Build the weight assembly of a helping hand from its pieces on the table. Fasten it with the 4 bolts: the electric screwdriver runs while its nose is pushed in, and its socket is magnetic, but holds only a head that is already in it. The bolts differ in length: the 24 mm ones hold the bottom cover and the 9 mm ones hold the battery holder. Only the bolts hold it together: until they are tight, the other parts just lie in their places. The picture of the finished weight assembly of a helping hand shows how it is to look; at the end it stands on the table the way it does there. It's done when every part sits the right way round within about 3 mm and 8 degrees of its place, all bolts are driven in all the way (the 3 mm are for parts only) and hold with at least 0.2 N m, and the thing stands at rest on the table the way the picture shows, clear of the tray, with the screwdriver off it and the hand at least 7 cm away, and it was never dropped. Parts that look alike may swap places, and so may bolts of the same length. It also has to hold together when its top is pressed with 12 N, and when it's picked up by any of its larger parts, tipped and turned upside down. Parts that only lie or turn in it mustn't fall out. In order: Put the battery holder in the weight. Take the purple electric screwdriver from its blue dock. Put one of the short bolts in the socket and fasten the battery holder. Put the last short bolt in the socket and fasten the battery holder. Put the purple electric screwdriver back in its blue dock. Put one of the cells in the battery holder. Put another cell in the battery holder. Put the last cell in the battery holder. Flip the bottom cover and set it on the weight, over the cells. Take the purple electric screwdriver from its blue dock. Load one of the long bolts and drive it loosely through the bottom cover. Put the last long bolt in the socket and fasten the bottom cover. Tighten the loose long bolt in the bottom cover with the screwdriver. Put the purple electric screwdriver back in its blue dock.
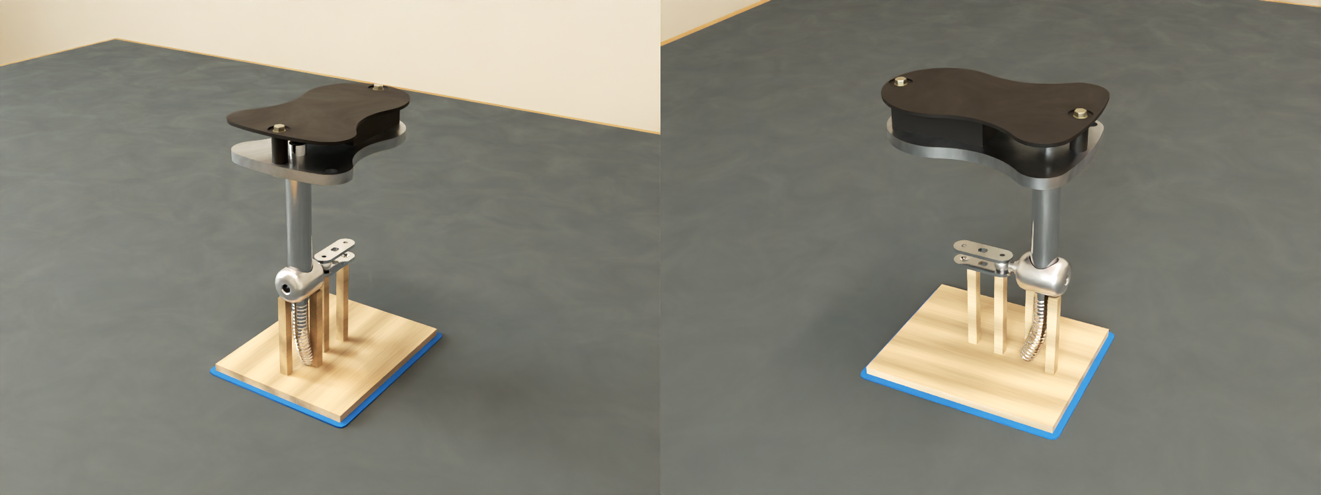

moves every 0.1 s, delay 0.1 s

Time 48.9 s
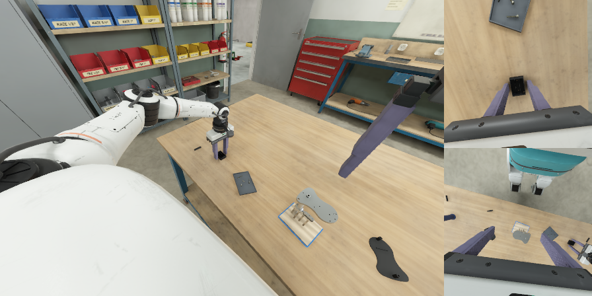C544 R564547273501600500426500568128e608512221 L501645387499600499421499439050e448550341 E541544

L500500500500500500504
L500500500500500500493
hold
hold
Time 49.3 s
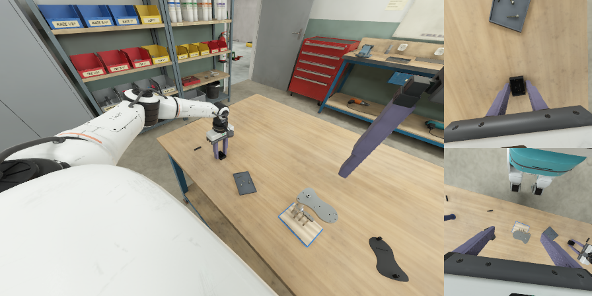C544 R564547273501600500426500568128e608512221 L501645387499600499421499439043e448550341 E541544

L500500500500500500493
hold
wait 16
E498500
E484501
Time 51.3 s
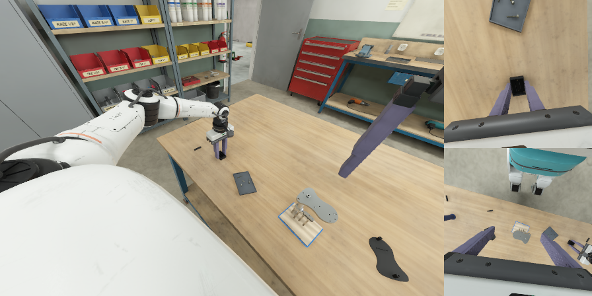C544 R564547273501600500426500568128e608512221 L501645387499600499421499439036e448549341 E541544

E456504
E422508
E393511
E379513
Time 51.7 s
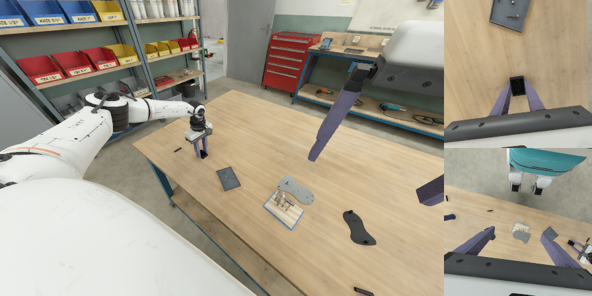C545 R553547286501600500414500550128e607512244 L467645383499600499435499424036e426549327 E529545

E381512
E400510
E433507
hold
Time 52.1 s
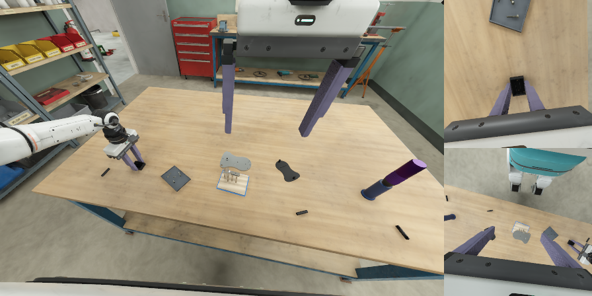C548 R520545303500600501400500504128e587511292 L398644349500600499479499402036e388548280 E501548

hold
hold
hold
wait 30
R504502500500502500500 L500498500
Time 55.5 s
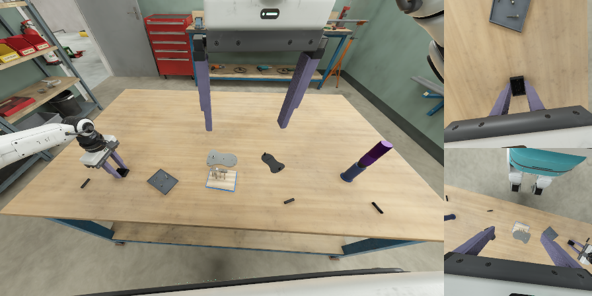C549 R514545304500600501400500496128e582511299 L389643341500600499487499401036e384548271 E496548

R510505499500505500500e512499495 L501496500
R519509498500509500500e524495489 L506492499e498493500
R527513498500514500500e534491483 L513488499
R536517497500518500500e543489476 L521483498
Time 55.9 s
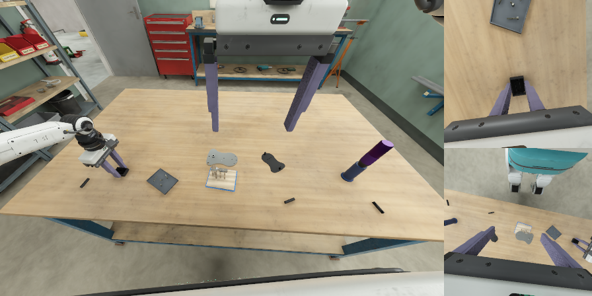C549 R518547304500600501400500504128e588509296 L390641340500600499487499401036e384545270 E496548

R542521496500521500500e547491470 L529481497
R545522495499523500500e546501470 L537479498
R547522495499523500500 L542478497
R547523496500523500500 L544476497499501499500
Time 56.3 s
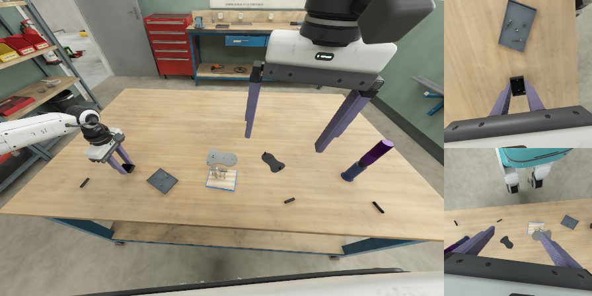C549 R536555302500600501406500534128e607506285 L403632340500600499487499401036e383541271 E496548

R546524495500524500500 L543474498
R546523495499524500500 L542473498
R546522495500523499500e531519464 L542473497
R546522495500523499500 L542473497500501500500
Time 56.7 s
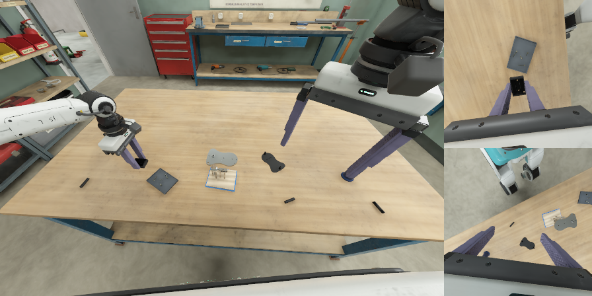C549 R557566300499600500425499566128e625516271 L422621338500600499486499401036e386536274 E496548

R544521495500522499500 L542473497e515485514
R539519496499519499500 L542474497
R532516497500516500500 L543474498
R523512497500512499500 L544475497500501499500
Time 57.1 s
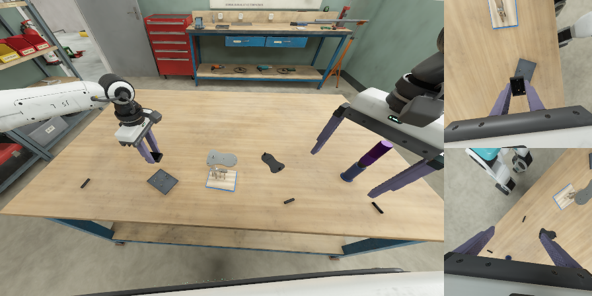C549 R576576298500600500450500587128e635526254 L440610337500600499485499401036e393531280 E496548

R514507498500507499500 L545475497
R507503500500504499500 L545478497
L545481497499501500500
L546484497e533488515
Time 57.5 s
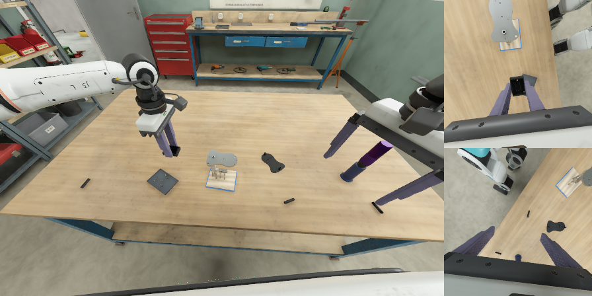C549 R583580297500600500462500593128e638529248 L460599335500600499484499401036e403527287 E496548

L548487497
L549493496
L549498496
L548505497501501499500
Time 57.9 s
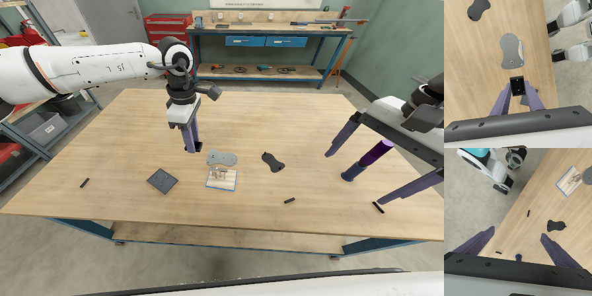C549 R583579297501600500462500593128e637529248 L481593333500600498484498401036e419522293 E496548

L546509498
L539512498
L532513498
L522510499500501500500
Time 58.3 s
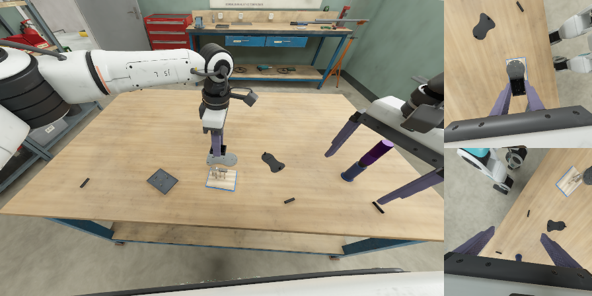C549 R583579297501600500462500593128e637529248 L501596332500600499483499402036e435524297 E496548

L513507500
L506504500
hold
hold
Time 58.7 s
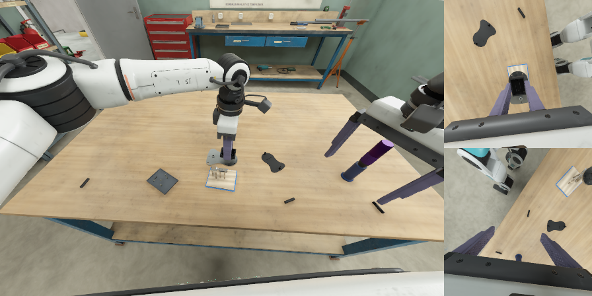C549 R583579297501600500462500593128e637529248 L508600332500600499482499402036e442526297 E496548

hold
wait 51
L500502500
L500504499
L500508499
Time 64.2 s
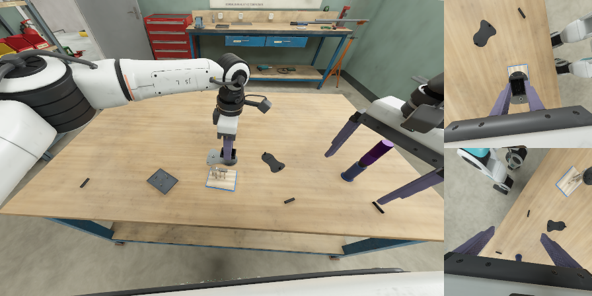C549 R583579297501600500462500593128e637529248 L508600332500600499482499402036e442526298 E496548

L500510499
L500510499
L500508499
L500506500
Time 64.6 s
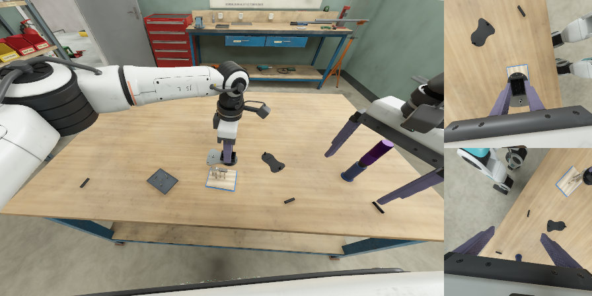C549 R583579297501600500462500593128e637529248 L508604331500600499482499402036e441528298 E496548

L499504500
L500503500
L500503500
hold
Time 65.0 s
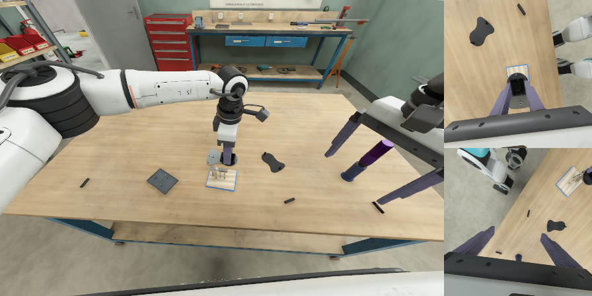C549 R583579297501600500462500593128e637529248 L508605331500600499482499402036e441529298 E496548

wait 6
L500502500500500500514
hold
hold
hold
hold
